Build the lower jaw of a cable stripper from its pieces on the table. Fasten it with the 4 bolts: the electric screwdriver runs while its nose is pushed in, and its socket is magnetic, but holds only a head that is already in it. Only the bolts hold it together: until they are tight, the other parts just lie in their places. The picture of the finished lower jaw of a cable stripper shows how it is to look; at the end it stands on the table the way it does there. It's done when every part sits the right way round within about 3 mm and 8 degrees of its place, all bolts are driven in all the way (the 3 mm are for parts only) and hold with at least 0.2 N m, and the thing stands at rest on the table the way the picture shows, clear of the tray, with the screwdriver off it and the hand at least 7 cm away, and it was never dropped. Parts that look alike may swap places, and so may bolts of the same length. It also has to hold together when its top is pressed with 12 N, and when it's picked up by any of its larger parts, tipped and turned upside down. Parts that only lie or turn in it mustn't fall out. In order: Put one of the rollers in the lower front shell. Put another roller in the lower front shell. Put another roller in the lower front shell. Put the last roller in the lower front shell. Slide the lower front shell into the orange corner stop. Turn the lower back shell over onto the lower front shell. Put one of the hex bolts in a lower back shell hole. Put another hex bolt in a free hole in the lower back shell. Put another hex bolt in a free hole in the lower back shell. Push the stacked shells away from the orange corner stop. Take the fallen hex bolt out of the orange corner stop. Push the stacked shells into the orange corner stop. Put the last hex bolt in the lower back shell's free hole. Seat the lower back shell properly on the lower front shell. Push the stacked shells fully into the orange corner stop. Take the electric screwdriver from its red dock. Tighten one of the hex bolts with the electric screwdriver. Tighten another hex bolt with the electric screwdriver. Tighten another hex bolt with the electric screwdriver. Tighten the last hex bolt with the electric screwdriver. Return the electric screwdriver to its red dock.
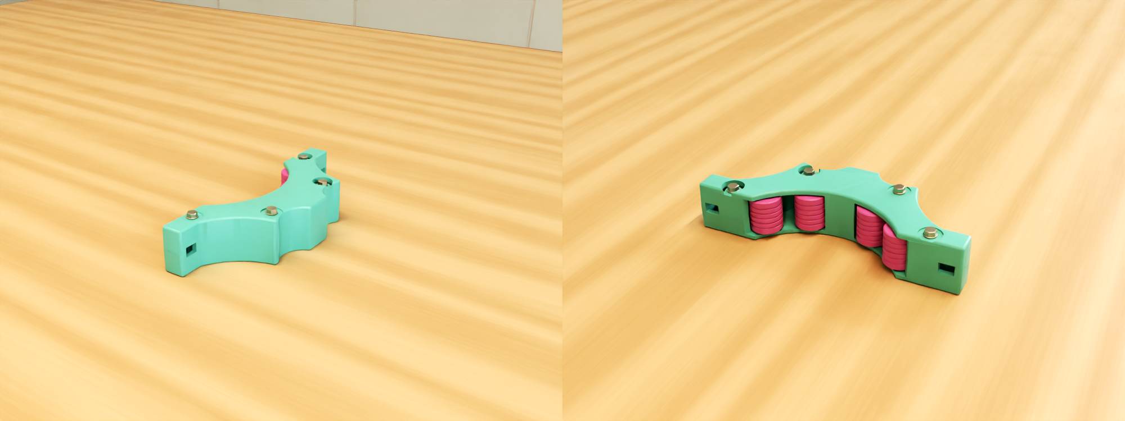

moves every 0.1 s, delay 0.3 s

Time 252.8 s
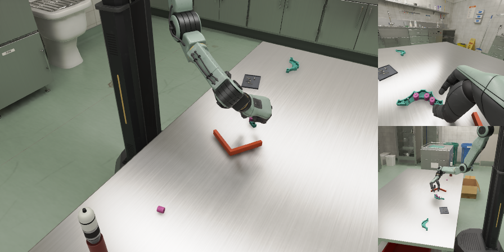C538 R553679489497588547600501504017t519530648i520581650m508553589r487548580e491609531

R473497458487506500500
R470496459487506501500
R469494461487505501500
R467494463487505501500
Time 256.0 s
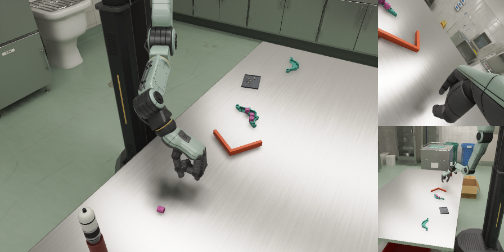C538 R496685424495598479596499473018t519530648i520581650m508553589r487548580e471619524

hold
R499500498499500500500
R496499494498500501500
R490497487496502501500
R484496480494503502500
R478496474492504503500
R474495469490505503500
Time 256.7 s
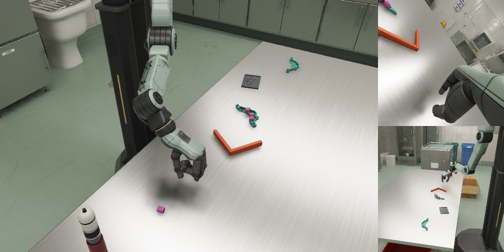C538 R494685422495597476596499472018t519530648i520581650m508553589r487548580e471619523

R474496468489505503500
R475496469489505503500
R480498474491504503500
R485501480493503503500
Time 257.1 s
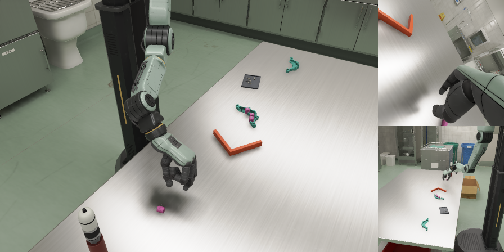C538 R484683409489593465594498466018t519530648i520581650m508553589r487548580e468616518

R490504487495502502500
R495505494
R499504498
hold
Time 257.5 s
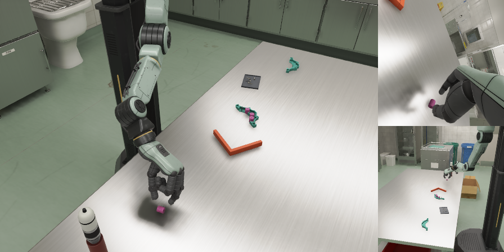C538 R476683398484588455592498462018t519530648i520581650m508553589r487548580e466612514

hold
hold
hold
hold
